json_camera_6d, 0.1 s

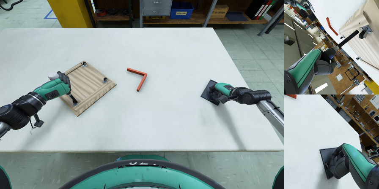R 380 15 657, -1 48 88, -15 -87 47, 0, tips 17 42 106, 19 53 107, 7 45 63, -10 43 56, -22 42 51. L -343 -81 520, -26 -75 60, -95 12 -27, 0, tips 35 -64 102, 20 -39 66, 5 -37 67, -9 -33 62, -22 -32 59. Base. Head 0 52. Camera 561, 0 -54 -84
{"right": {"position": [0.380, 0.015, 0.657], "rotation": [-0.988, 0.127, -0.084, -0.151, -0.868, 0.472], "gripper": 0.000, "thumb": [0.017, 0.042, 0.106], "index": [0.019, 0.053, 0.107], "middle": [0.007, 0.045, 0.063], "ring": [-0.010, 0.043, 0.056], "little": [-0.022, 0.042, 0.051]}, "left": {"position": [-0.343, -0.081, 0.520], "rotation": [-0.135, 0.645, 0.752, -0.955, 0.118, -0.272], "gripper": 0.000, "thumb": [0.035, -0.064, 0.102], "index": [0.020, -0.039, 0.066], "middle": [0.005, -0.037, 0.067], "ring": [-0.009, -0.033, 0.062], "little": [-0.022, -0.032, 0.059]}, "base": [0.000, 0.000, 0.000], "head": [0.001, 0.908]}

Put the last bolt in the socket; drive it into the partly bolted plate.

{"right": {"position": [0.380, 0.015, 0.657], "rotation": [-0.988, 0.126, -0.084, -0.151, -0.869, 0.472], "gripper": 0.000, "thumb": [0.018, 0.047, 0.103], "index": [0.020, 0.049, 0.105], "middle": [0.007, 0.044, 0.063], "ring": [-0.011, 0.043, 0.055], "little": [-0.021, 0.042, 0.051]}, "left": {"position": [-0.341, -0.086, 0.512], "rotation": [-0.133, 0.649, 0.749, -0.955, 0.118, -0.272], "gripper": 0.000, "thumb": [0.035, -0.066, 0.102], "index": [0.021, -0.046, 0.056], "middle": [0.005, -0.045, 0.061], "ring": [-0.009, -0.041, 0.055], "little": [-0.022, -0.040, 0.049]}, "base": [0.000, 0.000, 0.000], "head": [0.003, 0.908]}
